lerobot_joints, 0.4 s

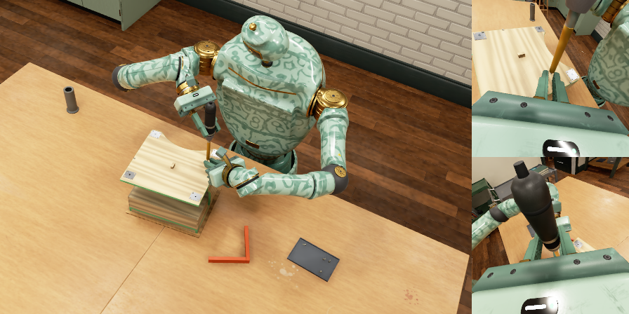R joints 109 35 -52 114 -115 77 0, 525 -6 394, 42 79 -45, 88 -47 0, 31. L joints 104 27 -72 79 -69 94 -93, 528 0 254, -41 -77 -49, -88 47 0, 10. Torso joints 173. Camera 1436 442 1442, -61 -24 -75, -45 89 8
{"right_j1.pos": 108.8, "right_j2.pos": 34.6, "right_j3.pos": -52.1, "right_j4.pos": 113.6, "right_j5.pos": -114.9, "right_j6.pos": 76.8, "right_j7.pos": -0.4, "right_grip.pos": 29, "left_j1.pos": 103.6, "left_j2.pos": 26.9, "left_j3.pos": -72.0, "left_j4.pos": 79.2, "left_j5.pos": -69.3, "left_j6.pos": 93.9, "left_j7.pos": -92.7, "left_grip.pos": 9, "t1.pos": 173.2}

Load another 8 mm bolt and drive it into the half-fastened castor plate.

{"right_j1.pos": 108.8, "right_j2.pos": 34.6, "right_j3.pos": -52.0, "right_j4.pos": 113.6, "right_j5.pos": -114.9, "right_j6.pos": 76.9, "right_j7.pos": -0.4, "right_grip.pos": 20, "left_j1.pos": 104.4, "left_j2.pos": 27.5, "left_j3.pos": -72.1, "left_j4.pos": 77.7, "left_j5.pos": -69.3, "left_j6.pos": 96.2, "left_j7.pos": -94.4, "left_grip.pos": 9, "t1.pos": 173.3}
